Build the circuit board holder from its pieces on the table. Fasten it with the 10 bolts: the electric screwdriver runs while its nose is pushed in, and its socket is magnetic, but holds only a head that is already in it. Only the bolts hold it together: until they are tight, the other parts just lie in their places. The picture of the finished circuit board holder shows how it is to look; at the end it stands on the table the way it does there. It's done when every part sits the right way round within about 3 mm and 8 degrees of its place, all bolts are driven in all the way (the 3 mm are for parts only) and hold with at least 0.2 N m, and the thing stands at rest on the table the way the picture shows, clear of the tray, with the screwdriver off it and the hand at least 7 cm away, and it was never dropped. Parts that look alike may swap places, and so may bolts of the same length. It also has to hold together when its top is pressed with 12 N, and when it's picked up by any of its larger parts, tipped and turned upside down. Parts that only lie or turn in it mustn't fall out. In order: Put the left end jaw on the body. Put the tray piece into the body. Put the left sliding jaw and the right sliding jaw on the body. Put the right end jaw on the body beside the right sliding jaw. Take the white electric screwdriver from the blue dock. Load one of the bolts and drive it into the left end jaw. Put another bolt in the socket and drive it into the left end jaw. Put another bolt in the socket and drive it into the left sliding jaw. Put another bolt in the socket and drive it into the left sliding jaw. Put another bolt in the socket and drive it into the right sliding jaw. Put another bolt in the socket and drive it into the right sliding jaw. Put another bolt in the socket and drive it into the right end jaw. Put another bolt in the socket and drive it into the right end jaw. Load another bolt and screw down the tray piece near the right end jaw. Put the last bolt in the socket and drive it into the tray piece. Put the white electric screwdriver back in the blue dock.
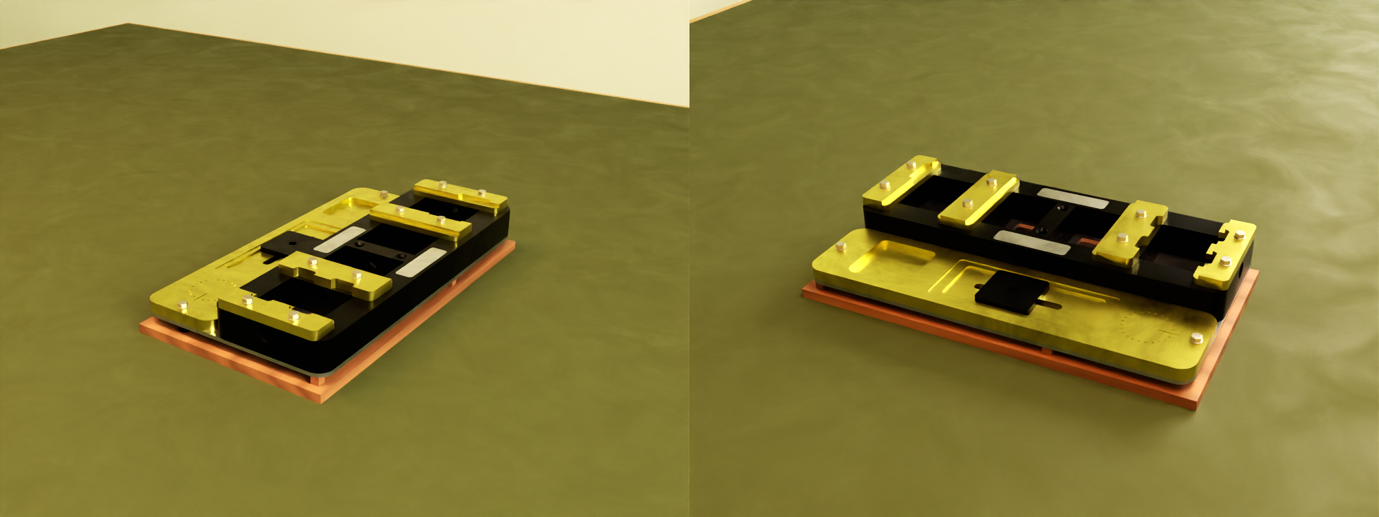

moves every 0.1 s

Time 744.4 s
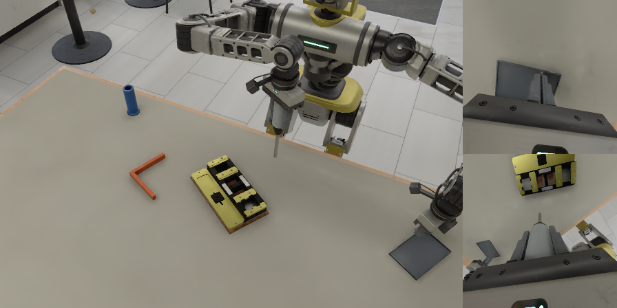C547 R534690454500600500444500583038e476649494 L631751409488598513581502559001e678678459

L451493524514498512500
L451494525514498512500
L452493524514498512500
L452492524514498512500
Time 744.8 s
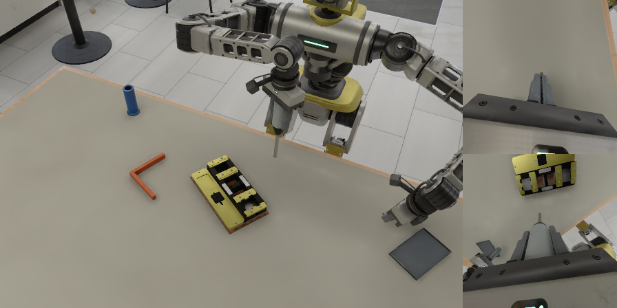C547 R534691454500600500444500583038e476649494 L609748420470590532578504562001e673683454

L452492523514498512500
L452492522514498512500
L452492522514498512500e483513490
L452492523514498511500
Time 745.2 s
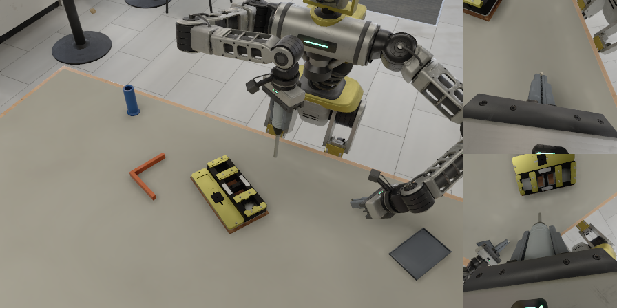C547 R534691454500600500444500583038e476649494 L587745430454574549576505565001e666690450

L453491523513499511500
L453491524514499512500
L453491523514498512500
L453491523514498511500
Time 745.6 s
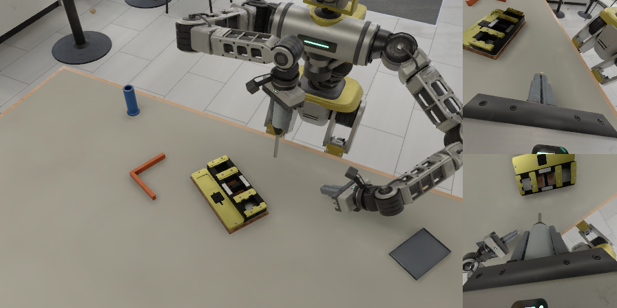C547 R534691454500600500444500583038e476649494 L566741440441553561574504567001e656699447

L453491522514499511500
L454491522515499511500
L455490522514499511500
L459491519512499510500e473519501
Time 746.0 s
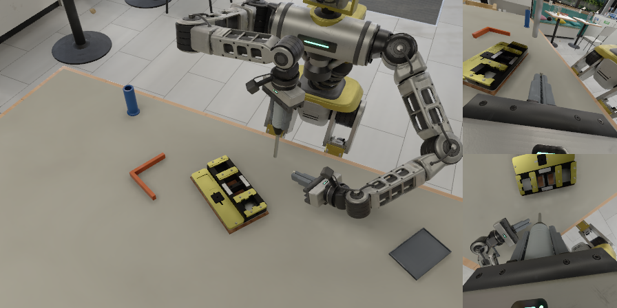C547 R534691454500600500444500583038e476649494 L546737449434528569572501569001e644709447

L465492515510499508500
L475494510508499506500
L485496507505499504500
L493499504502500502500
